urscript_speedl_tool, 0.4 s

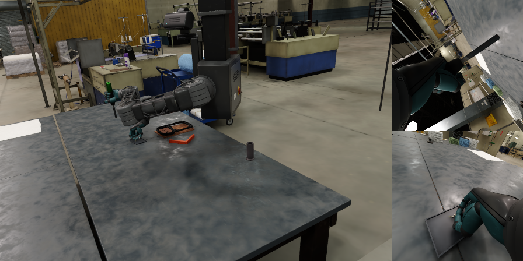R -480 769 1876, -8 94 -33, -97 0 24, 0, tips 18 39 106, 20 52 108, 6 44 66, -10 42 59. L -600 416 1698, -98 8 -20, 20 -3 -98, 0, tips 35 -64 103, 20 -38 67, 5 -37 67, -9 -34 61. Base. Camera 772, -3 36 93, 100 8 0

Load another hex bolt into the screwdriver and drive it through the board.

speedl(in_tool([0.003, 0.000, -0.013, 0.00, 0.00, 0.00]), a=5) # right
rq_move(255) # right
set_thumb([0.000, 0.000, 0.000]) # right
set_index([0.000, -0.003, -0.001]) # right
set_middle([0.000, 0.000, 0.000]) # right
set_ring([0.000, 0.000, 0.000]) # right
speedl(in_tool([0.000, 0.000, 0.000, 0.00, 0.00, 0.00]), a=5) # left
rq_move(255) # left
set_thumb([0.000, 0.000, 0.000]) # left
set_index([0.000, 0.000, 0.000]) # left
set_middle([0.000, 0.000, 0.000]) # left
set_ring([0.000, 0.000, 0.000]) # left
set_base([0.000, 0.000, 0.000])
